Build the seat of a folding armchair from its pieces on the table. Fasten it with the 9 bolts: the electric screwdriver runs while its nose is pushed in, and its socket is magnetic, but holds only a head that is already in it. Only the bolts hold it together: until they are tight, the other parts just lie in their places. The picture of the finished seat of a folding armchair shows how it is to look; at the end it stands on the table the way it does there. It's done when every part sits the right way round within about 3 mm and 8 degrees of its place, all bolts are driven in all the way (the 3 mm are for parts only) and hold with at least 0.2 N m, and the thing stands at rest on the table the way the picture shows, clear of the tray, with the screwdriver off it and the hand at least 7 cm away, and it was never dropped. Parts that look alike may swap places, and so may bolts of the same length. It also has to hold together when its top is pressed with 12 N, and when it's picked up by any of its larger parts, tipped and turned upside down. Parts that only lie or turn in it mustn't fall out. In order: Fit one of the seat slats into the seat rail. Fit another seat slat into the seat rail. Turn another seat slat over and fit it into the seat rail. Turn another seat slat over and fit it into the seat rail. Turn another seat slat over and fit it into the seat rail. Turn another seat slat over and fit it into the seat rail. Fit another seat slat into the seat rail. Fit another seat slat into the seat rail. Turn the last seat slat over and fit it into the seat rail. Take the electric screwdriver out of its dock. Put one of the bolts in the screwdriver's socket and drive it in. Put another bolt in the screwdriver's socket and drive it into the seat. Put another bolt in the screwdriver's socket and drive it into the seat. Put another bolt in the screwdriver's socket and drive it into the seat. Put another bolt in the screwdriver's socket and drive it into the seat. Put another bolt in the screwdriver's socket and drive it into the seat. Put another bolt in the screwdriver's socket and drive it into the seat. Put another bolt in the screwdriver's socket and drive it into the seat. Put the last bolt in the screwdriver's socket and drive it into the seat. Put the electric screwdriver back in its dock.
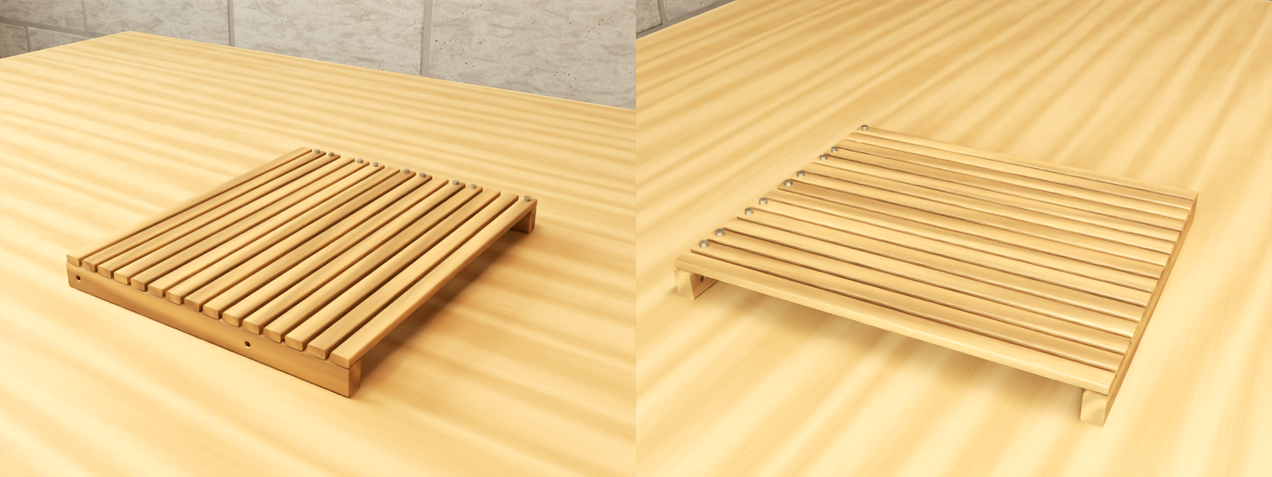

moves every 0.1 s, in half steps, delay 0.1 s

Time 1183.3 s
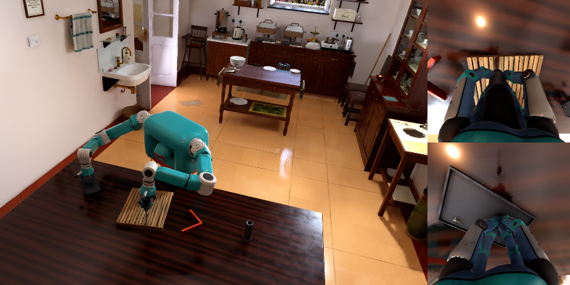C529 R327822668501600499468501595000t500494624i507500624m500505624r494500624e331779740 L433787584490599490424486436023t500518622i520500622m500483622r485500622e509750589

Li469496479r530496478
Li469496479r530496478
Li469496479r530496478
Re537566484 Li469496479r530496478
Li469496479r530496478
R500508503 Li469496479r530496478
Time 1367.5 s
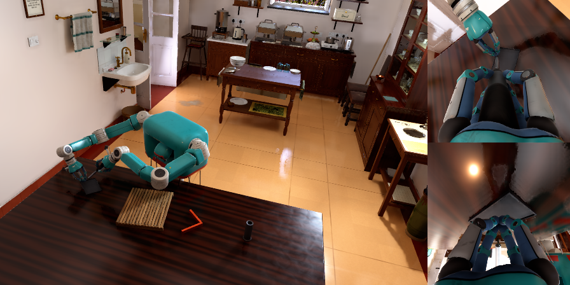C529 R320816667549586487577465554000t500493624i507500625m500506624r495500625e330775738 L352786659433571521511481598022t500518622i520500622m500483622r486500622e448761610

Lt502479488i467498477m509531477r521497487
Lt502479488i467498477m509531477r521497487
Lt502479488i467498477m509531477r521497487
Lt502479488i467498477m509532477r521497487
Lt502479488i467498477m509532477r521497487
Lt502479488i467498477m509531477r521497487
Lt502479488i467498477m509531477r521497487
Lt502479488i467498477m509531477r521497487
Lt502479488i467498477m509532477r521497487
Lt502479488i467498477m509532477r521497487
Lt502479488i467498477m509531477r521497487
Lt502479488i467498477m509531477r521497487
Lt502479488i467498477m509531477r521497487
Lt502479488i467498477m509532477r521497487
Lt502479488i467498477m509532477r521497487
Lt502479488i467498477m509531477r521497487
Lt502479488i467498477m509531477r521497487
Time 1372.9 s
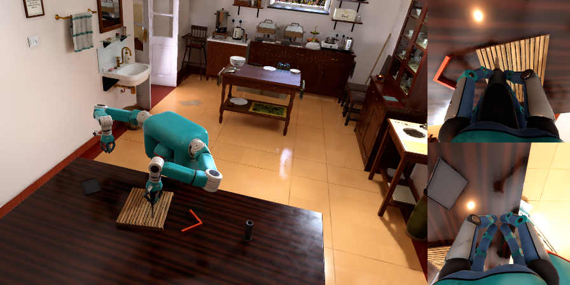C529 R350784708501600500586500552013t500487623i513500623m500513623r487500623e322746773 L443779586492600498416492447022t500518622i520500622m500483622r486500622e518744591

L523494481497484494500t502480488i467498477m509532477r521497487
Lt502480488i467498477m509532477r521497487
Lt502480488i467498477m509532477r521497487
L500496503500500500500t502480488i467498477m509532477r521497487
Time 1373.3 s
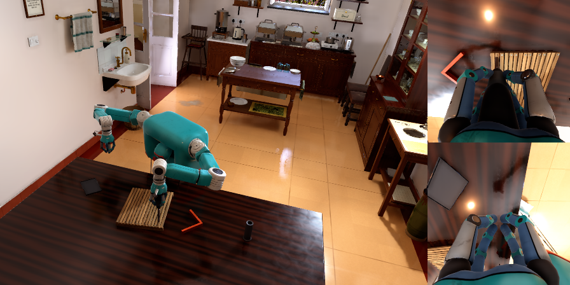C529 R350784708501600500586500552013t500487623i513500623m500513623r487500623e322746773 L450779581497600496424495435022t500518622i520500622m500483622r486500622e521743592

Lt502480488i467498477m509532477r521497487
Lt502480488i467498477m509532477r521497487
L501494501t502480488i467498477m509532477r521497487
Lt502480488i467498477m509532477r521497487
Lt502480488i467498477m509532477r521497487
Lt502480488i467498477m509532477r521497487
Lt502480488i467498477m509532477r521497487
Lt502480488i467498477m509532477r521497487
Lt502480488i467498477m509532477r521497487
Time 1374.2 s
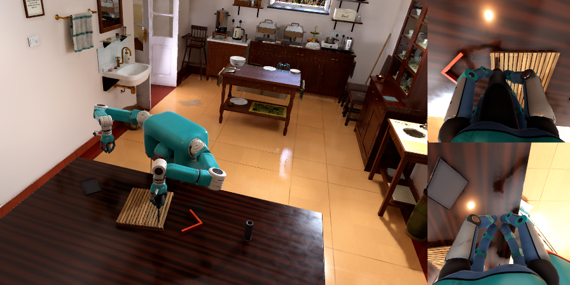C529 R350784708501600500586500552013t500487623i513500623m500513623r487500623e322746773 L450779581497600496424495435022t500518622i520500622m500483622r486500622e521743592

Lt502480488i467498477m509532477r521497487
Lt502480488i467498477m509532477r521497487
Lt502480488i467498477m509532477r521497487
Lt502480488i467498477m509532477r521497487
Lt502480488i467498477m509532477r521497487
Lt502480488i467498477m509532477r521497487
Lt502480488i467498477m509532477r521497487
Lt502480488i467498477m509532477r521497487
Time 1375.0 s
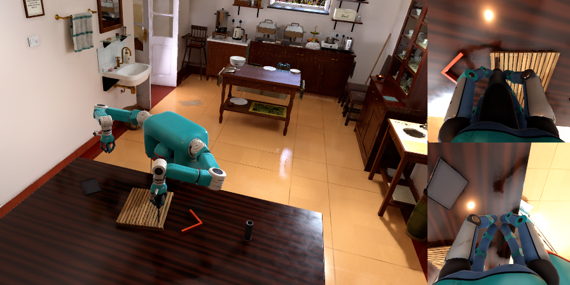C529 R350784708501600500586500552013t500487623i513500623m500513623r487500623e322746773 L450779581497600496424495435022t500518622i520500622m500483622r486500622e521743592

Lt502480488i467498477m509532477r521497487
Lt502480488i467498477m509532477r521497487
Lt502480488i467498477m509532477r521497487
Lt502480488i467498477m509532477r521497487
Lt502480488i467498477m509532477r521497487
Lt502480488i467498477m509532477r521497487
Lt502480488i467498477m509532477r521497487
Lt502480488i467498477m509532477r521497487
Lt502480488i467498477m509532477r521497487
Lt502480488i467498477m509532477r521497487
Lt502480488i467498477m509532477r521497487
Lt502480488i467498477m509532477r521497487
L500498497t502480488i467498477m509532477r521497487
L499502490t502480488i467498477m509532477r521497487
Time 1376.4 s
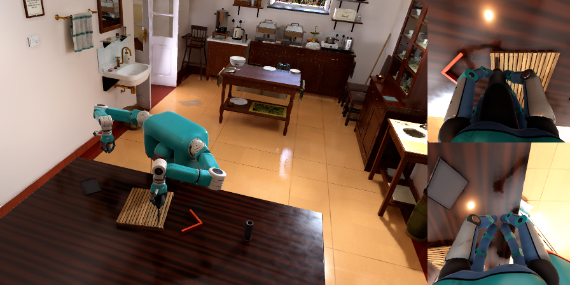C529 R350784708501600500586500552013t500487623i513500623m500513623r487500623e322746773 L450779581497600496424495435022t500518622i520500622m500483622r486500622e521743592

L499506493t502480488i467498477m509532477r521497487
L500506500t502480488i467498477m509532477r521497487
L500504503t502480488i467498477m509532477r521497487
L501500501t502480488i467498477m509532477r521497487
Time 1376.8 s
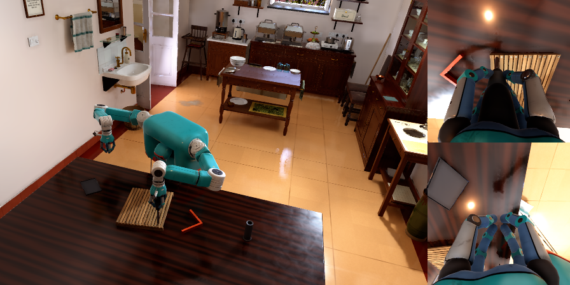C529 R350784708501600500586500552013t500487623i513500623m500513623r487500623e322746773 L449781580497600496424495435022t500518622i520500622m500483622r486500622e521744592

Lt502480488i467498477m509532477r521497487
Lt502480488i467498477m509532477r521497487
Lt502480488i467498477m509532477r521497487
Lt502480488i467498477m509532477r521497487
Lt502480488i467498477m509532477r521497487
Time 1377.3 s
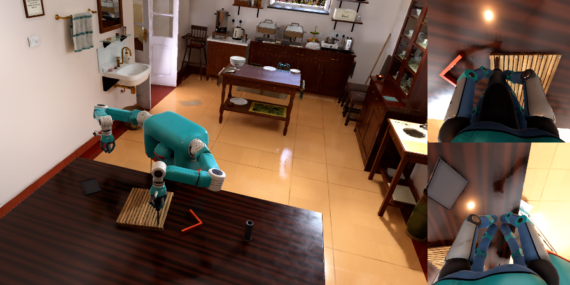C529 R350784708501600500586500552013t500487623i513500623m500513623r487500623e322746773 L449782580497600496424495435022t500518622i520500622m500483622r486500622e521744592

Lt502480488i467498477m509532477r521497487
Lt502480488i467498477m509532477r521497487
Lt502480488i467498477m509532477r521497487
Lt502480488i467498477m509532477r521497487
Lt502480488i467498477m509532477r521497487
Lt502480488i467498477m509532477r521497487
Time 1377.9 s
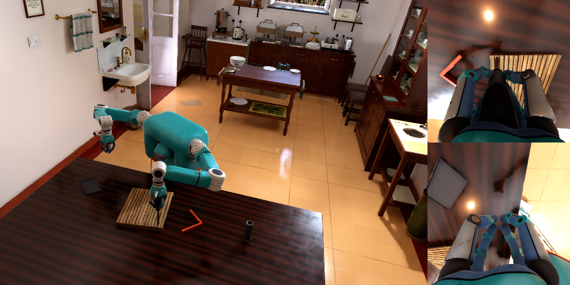C529 R350784708501600500586500552013t500487623i513500623m500513623r487500623e322746773 L449782580497600496424495435022t500518622i520500622m500483622r486500622e521744592

Lt502480488i467498477m509532477r521497487
Lt502480488i467498477m509532477r521497487
Lt502480488i467498477m509532477r521497487
Lt502480488i467498477m509532477r521497487
Lt502480488i467498477m509532477r521497487
Lt502480488i467498477m509532477r521497487
Lt502480488i467498477m509532477r521497487
Lt502480488i467498477m509532477r521497487
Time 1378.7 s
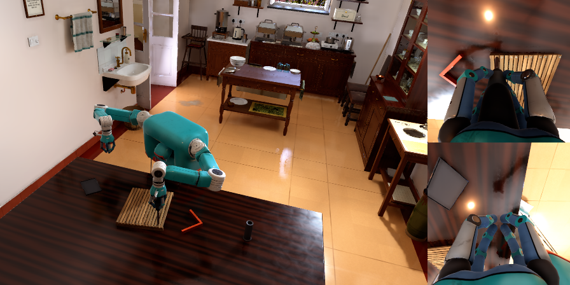C529 R350784708501600500586500552013t500487623i513500623m500513623r487500623e322746773 L449782580497600496424495435022t500518622i520500622m500483622r486500622e521744592

Lt502480488i467498477m509532477r521497487
L500496503t502480488i467498477m509532477r521497487
Lt502480488i467498477m509532477r521497487
L501498504t502480488i467498477m509532477r521497487
L501498504t502480488i467498477m509532477r521497487
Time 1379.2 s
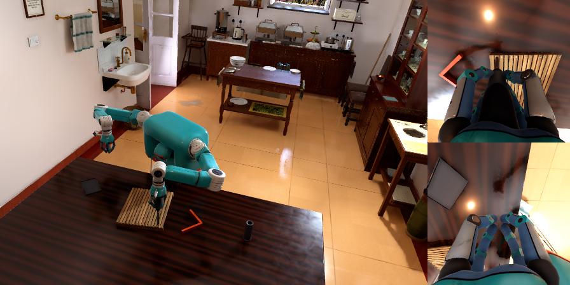C529 R350784708501600500586500552013t500487623i513500623m500513623r487500623e322746773 L449782580497600496424495435022t500518622i520500622m500483622r486500622e521744592

L500498503t502480488i467498477m509532477r521497487
L500498503t502480488i467498477m509532477r521497487
L501498501t502480488i467498477m509532477r521497487
L501498501t502480488i467498477m509532477r521497487
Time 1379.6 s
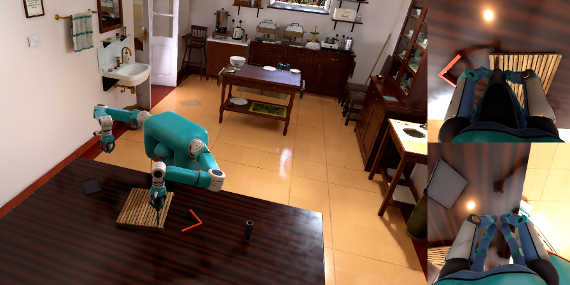C529 R350784708501600500586500552013t500487623i513500623m500513623r487500623e322746773 L449783581497600496424495435022t500518622i520500622m500483622r486500622e521744592

L501498501t502480488i467498477m509532477r521497487
L501498501t502480488i467498477m509532477r521497487
L501500501t502480488i467498476m509531477r521497487
Lt502480488i467498476m509531477r521497487
L501502501t502480488i467498476m509531477r521497487
Lt502480489i467498477m509531478r521497488
Lt502480488i467498477m509531478r521497487
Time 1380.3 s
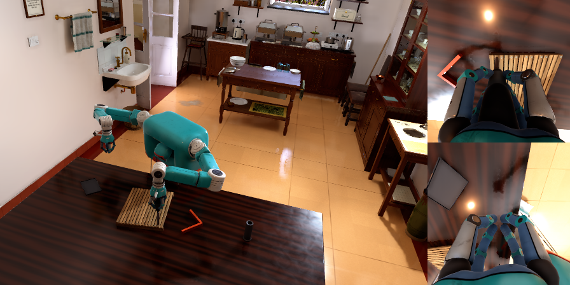C529 R350784708501600500586500552013t500487623i513500623m500513623r487500623e322746773 L449783581497600496424495435022t500518622i520500622m500483622r486500622e521744592

Lt502480488i467498477m509531478r520497487
Lt502480488i467498476m509531477r520497487
Lt502480488i467498476m509531477r520497487
Lt502480489i467498477m509531478r520497488
Lt502480488i467498477m509531478r520497487
L501494499t502480488i467498476m509531478r520497487
L501488499t502480489i467498477m509531478r520497488
L501488499t502480488i468498477m509531477r520497487
Lt502480488i468498477m509531477r520497487
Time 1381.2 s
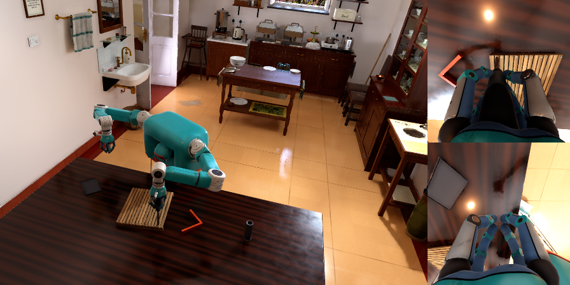C529 R350784708501600500586500552013t500487623i513500623m500513623r487500623e322746773 L449783580497600496424495435022t500518622i520500622m500483622r486500622e521744592

Lt502480488i468498477m509531477r520497487
Lt502480489i468498478m509531478r520497488
Lt502480489i468498478m509531478r520497488
Lt502480488i468498477m509531477r520497487
Lt502480488i468498477m509531477r520497487
Lt502480488i468498477m509531477r520497487
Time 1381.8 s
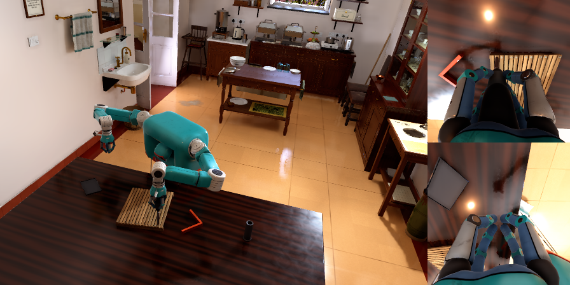C529 R350784708501600500586500552013t500487623i513500623m500513623r487500623e322746773 L449782580497600496424495435022t500518622i520500622m500483622r486500622e521744592

Lt502480488i468498477m509531477r520497487
Lt502480488i468498477m509531477r520497487
Lt502480488i468498477m509531477r520497487
Lt502480488i468498477m509531477r520497487
Lt502480488i468498477m509531477r520497487
Lt502480488i468498477m509531477r520497487
Lt502480488i468498477m509531477r520497487
Lt502480488i468498477m509531477r520497487
Lt502480488i468498477m509531477r520497487
Lt502480488i468498477m509531477r520497487
Lt502480488i468498477m509531477r520497487
Lt502480488i468498477m509531477r520497487
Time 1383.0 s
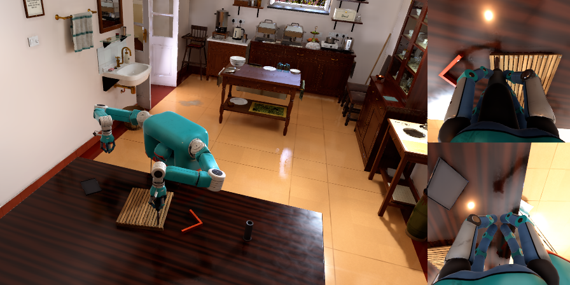C529 R350784708501600500586500552013t500487623i513500623m500513623r487500623e322746773 L449782580497600496424495435022t500518622i520500622m500483622r486500622e521744592

Lt502480488i468498477m509531477r520497487
Lt502480488i468498477m509531478r520497488
L500494503t502480488i468498477m509531478r520497488
Lt502480488i468498477m509531477r520497487
L500496503t502480488i468498477m509531477r520497487
Lt502480488i468498477m509531477r520497487
L501498504t502480488i468498477m509531478r520497488
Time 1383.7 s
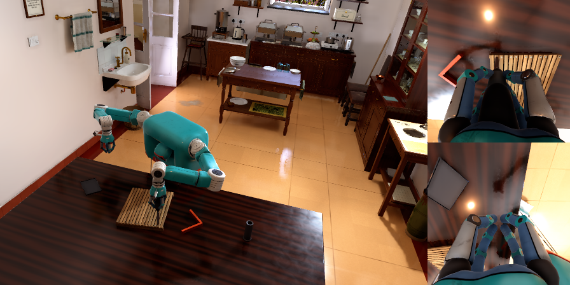C529 R350784708501600500586500552013t500487623i513500623m500513623r487500623e322746773 L449782580497600496424495435022t500518622i520500622m500483622r486500622e520744592

Lt502480488i468498477m509531478r520497488
L503498503t502480488i468498477m509531477r520497488
Lt502480488i468498477m509531477r520497488
L501498501t502480488i468498477m509531478r520497488
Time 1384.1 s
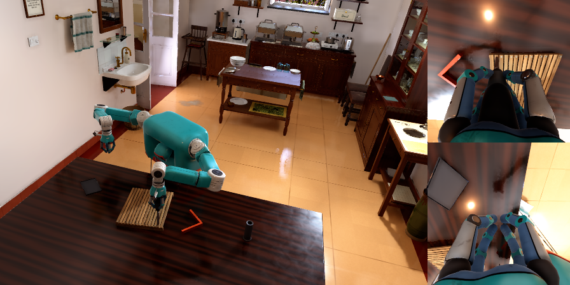C529 R350784708501600500586500552013t500487623i513500623m500513623r487500623e322746773 L449783581497600496424495435022t500518622i520500622m500483622r486500622e521744592

Lt502480488i468498477m509531478r520497488
L501498501t502480488i468498477m509531478r520497488
L500500500t502480488i468498477m509531478r520497488
Lt502480488i467498477m509531478r520497488
Lt502480488i467498476m509531478r520497488
Lt502480488i467498476m509531478r520497488
Lt502480489i467498477m509530479r520497488
Lt502480489i467498477m509531479r520497488
Lt502480488i467498477m509531478r520497488
Lt502480488i467498476m509531478r520497488
L501496501t502480488i467498476m509531478r520497488
L501490499t502480489i467498477m509531479r520497488
L501488499t502480488i468498477m509531478r520497488
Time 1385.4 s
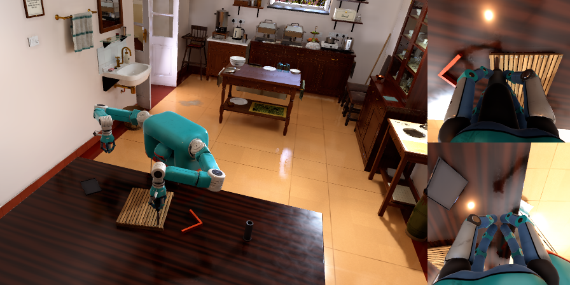C529 R350784708501600500586500552013t500487623i513500623m500513623r487500623e322746773 L449783581497600496424495435022t500518622i520500622m500483622r486500622e521744592

Lt502480488i468498477m509531477r520497488
L501492501t502480488i468498477m509531477r520497488
Lt502480488i468498477m509531477r520497488
Lt502480488i468498477m509531477r520497488
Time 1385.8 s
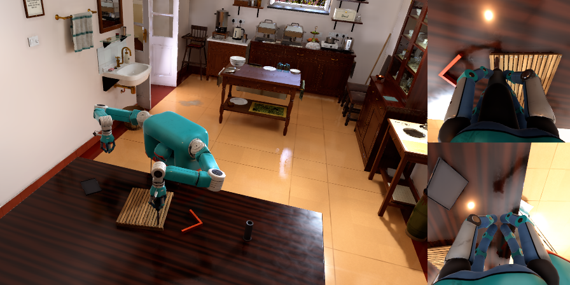C529 R350784708501600500586500552013t500487623i513500623m500513623r487500623e322746773 L449782580497600496424495435022t500518622i520500622m500483622r486500622e521744592

Lt502480488i468498477m509531477r520497488
Lt502480488i468498477m509531477r520497488
Lt502480488i468498477m509531477r520497488
Lt502480488i468498477m509531477r520497488
Lt502480488i468498477m509531477r520497488
Lt502480488i468498477m509531477r520497488
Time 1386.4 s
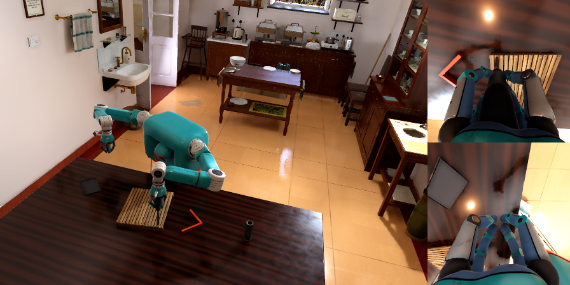C529 R350784708501600500586500552013t500487623i513500623m500513623r487500623e322746773 L449782580497600496424495435022t500518622i520500622m500483622r486500622e521744592

Lt502480488i468498477m509531477r520497488
Lt502480488i468498477m509531477r520497488
Lt502480488i468498477m509531477r520497488
Lt502480488i468498477m509531477r520497488
Lt502480488i468498477m509531477r520497488
Lt502480488i468498477m509531477r520497488
Lt502480488i468498477m509531477r520497488
Lt502480488i468498477m509531478r520497488
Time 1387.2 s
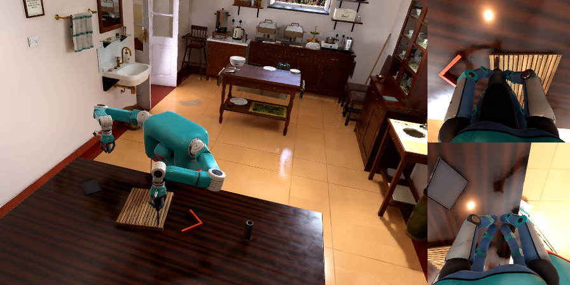C529 R350784708501600500586500552013t500487623i513500623m500513623r487500623e322746773 L449782580497600496424495435022t500518622i520500622m500483622r486500622e521744592

Lt502480488i468498477m509531478r520497488
Lt502480488i468498477m509531477r520497488
Lt502480488i468498477m509531477r520497488
Lt502480488i467498477m509531477r520497488
Lt502480488i467498477m509531478r520497488
Lt502480488i467498477m509531478r520497488
L501496501t502480488i467498477m509531477r520497488
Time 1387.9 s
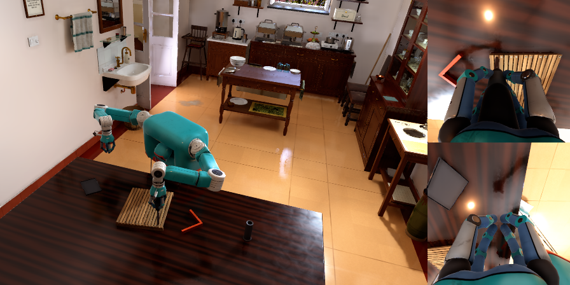C529 R350784708501600500586500552013t500487623i513500623m500513623r487500623e322746773 L449782580497600496424495435022t500518622i520500622m500483622r486500622e521744592

Lt502480488i467498477m509531477r520497488
L503496503t502480488i467498477m509531478r520497488
L501498504t502480488i467498477m509531478r520497488
Lt502480488i467498476m509531477r520497488
L501498501t502480488i467498477m509531477r520497488
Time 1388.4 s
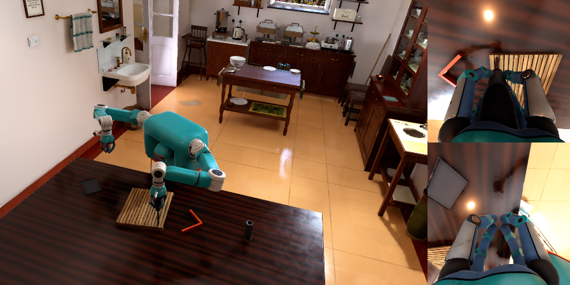C529 R350784708501600500586500552013t500487623i513500623m500513623r487500623e322746773 L449783581497600496424495435022t500518622i520500622m500483622r486500622e521744592

L501498501t502480488i467498477m509531478r520497488
L503498503t502480488i467498477m509531478r520497488
L501498501t502480488i467498476m509531477r520497488
Lt502480488i467498477m509532477r520497488
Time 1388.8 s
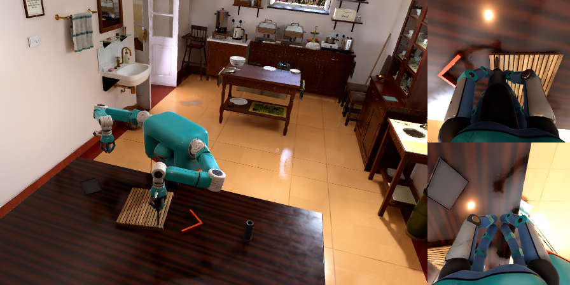C529 R350784708501600500586500552013t500487623i513500623m500513623r487500623e322746773 L449783581497600496424495435022t500518622i520500622m500483622r486500622e521744592

L501496501t502480488i467498476m509531477r520497488
Lt502480488i467498477m509531478r520497488
Lt502480488i467498477m509531478r520497488
Lt502480488i467498476m509531477r520497488
Lt502480488i467498476m509531477r520497488
Lt502480488i467498476m509531477r520497488
Lt502480488i467498476m509531477r520497488
Lt502480488i467498476m509531477r520497488
L501496501t502480488i467498476m509531477r520497488
L501498501t502480488i467498476m509531477r520497488
Lt502480488i467498476m509531477r520497488
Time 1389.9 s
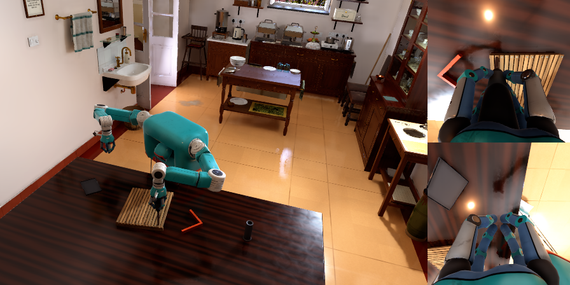C529 R350784708501600500586500552013t500487623i513500623m500513623r487500623e322746773 L449784581497600496424495435022t500518622i520500622m500483622r486500622e521745592

L501496501t502480488i467498476m509531477r520497488
L501496501t502480488i467498476m509531477r520497488
L501498501t502480488i467498476m509531477r520497488
L500500503t502480488i467498476m509531477r520497488
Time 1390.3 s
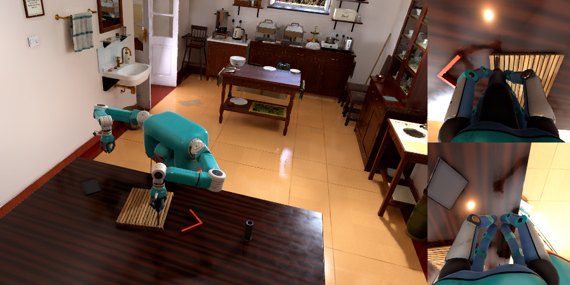C529 R350784708501600500586500552013t500487623i513500623m500513623r487500623e322746773 L449784581497600496424495435022t500518622i520500622m500483622r486500622e521745592

L500500503t502480488i467498476m509531477r520497488
L501500501t502480488i467498476m509531477r520497488
L501500501t502480488i467498476m509531477r520497488
Lt502480488i467498476m509531478r520497488
Lt502480488i467498476m509531478r520497488
Lt502480488i467498476m509531478r520497488
Lt502480488i467498476m509531478r520497488
Lt502480488i467498476m509531478r520497488
Lt502480488i467498476m509531478r520497488
Lt502480488i467498476m509531478r520497488
Lt502480488i467498476m509531478r520497488
Lt502480488i467498476m509531478r520497488
Lt502480488i467498476m509531478r520497488
Lt502480488i467498476m509531478r520497488
Lt502480488i467498476m509531478r520497488
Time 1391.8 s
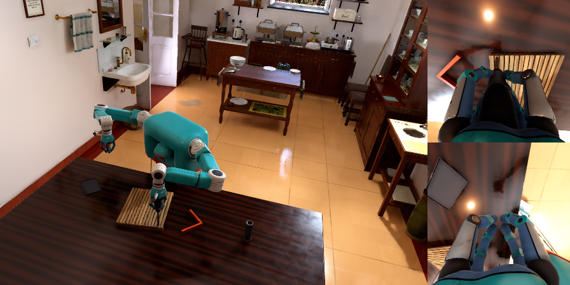C529 R350784708501600500586500552013t500487623i513500623m500513623r487500623e322746773 L449785581497600496424495435022t500518622i520500622m500483622r486500622e521745592

Lt502480488i467498476m509531478r520497488
Lt502480488i467498476m509531478r520497488
Lt502480488i467498476m509531478r520497488
Lt502480488i467498476m509531478r520497488
Lt502480488i467498476m509531478r520497488
Lt502480488i467498476m509531478r520497488
Lt502480488i467498476m509531478r520497488
Lt502480488i467498476m509531478r520497488
Lt502480488i467498476m509531478r520497488
Lt502480488i467498476m509531478r520497488
Lt502480488i467498476m509531478r519497488
Lt502480488i467498476m509531478r519497488
Lt502480488i467498476m509531478r519497488
Lt502480488i467498476m509531478r520497488
Lt502480488i467498476m509531478r520497488
Lt502480488i467498476m509531478r519497488
Lt502480488i467498476m509531478r519497488
Lt502480488i467498476m509531478r519497488
Lt502480488i467498476m509531478r519497488
Lt502480488i467498476m509531478r519497488
Lt502480488i467498476m509531478r519497488
Lt502480488i467498476m509531478r519497488
Lt502480488i467498476m509531478r519497488
Lt502480488i467498476m509531478r519497488
Lt502480488i467498476m509531478r519497488
Lt502480488i467498476m509531478r519497488
Lt502480488i467498476m509531478r519497489
Lt502480488i467498476m509531478r519497489
Lt502480488i467498476m509531478r519497488
Lt502480488i467498476m509531478r519497488
Lt502480488i467498476m509531478r519497488
Lt502480488i467498476m509531478r519497489
Lt502480488i467498476m509531478r519497489
Lt502480488i467498476m509531478r519497489
Lt502480488i467498476m509531478r519497489
Lt502480488i467498476m509531478r519497488
Lt502480488i467498476m509531478r519497488
Lt502480488i467498476m509531478r519497489
Lt502480488i467498476m509531478r519497489
Lt502480488i467498476m509531478r519497489
Lt502480488i467498476m509531478r519497489
Lt502480488i467498476m509531478r519497489
Lt502480488i467498476m509531478r519497489
Lt502480488i467498476m509531478r519497489
Lt502480488i467498476m509531478r519497489
Lt502480488i467498476m509531478r519497489
Lt502480488i467498476m509531478r519497489
Lt502480488i467498476m509531478r519497489
Lt502480488i467498476m509531478r519497489
Lt502480488i467498476m509531478r519497489
L501502501t502480488i467498476m509531478r519497489
L503506500t502480488i467498476m509531478r519497489
Lt502480488i467498475m509531478r519497488
L503506500t502480488i467498475m509530478r519497488
L500506500t502480488i467498476m509530478r519497488
